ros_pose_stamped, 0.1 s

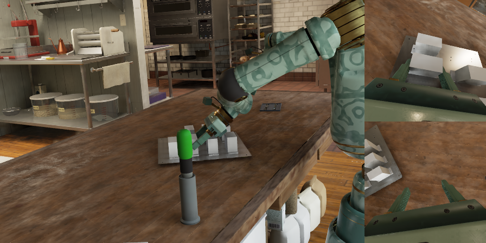R 528 -277 155, 41 14 -90, 33 -94 0, 81. L 584 132 46, 64 44 -62, 57 -82 0, 66. Base. Camera -128 1308 476, 52 -82 -25, -85 -52 -7
right_pose: {position: {x: 0.5275, y: -0.2773, z: 0.1547}, orientation: {x: -0.961, y: -0.162, z: -0.219, w: 0.037}}
right_gripper: {position: 0.0808}
left_pose: {position: {x: 0.5838, y: 0.1319, z: 0.0455}, orientation: {x: -0.861, y: -0.266, z: -0.414, w: 0.130}}
left_gripper: {position: 0.0658}
base: {forward: 0.0000, left: 0.0000, turn_left: 0.000}

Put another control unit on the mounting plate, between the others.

right_pose: {position: {x: 0.5274, y: -0.2772, z: 0.1548}, orientation: {x: -0.961, y: -0.162, z: -0.219, w: 0.037}}
left_pose: {position: {x: 0.5829, y: 0.1322, z: 0.0450}, orientation: {x: -0.861, y: -0.266, z: -0.414, w: 0.130}}
left_gripper: {position: 0.0558}
base: {forward: -0.0002, left: 0.0002, turn_left: 0.000}
